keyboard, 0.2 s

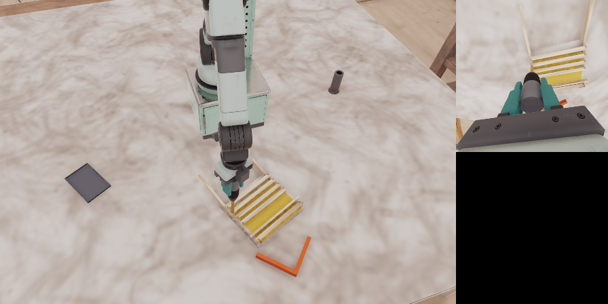R 15 817 525, -1 100 1, 77 0 64, 36. Camera 1010, 0 78 62, 100 0 0

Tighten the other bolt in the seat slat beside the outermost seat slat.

> x36
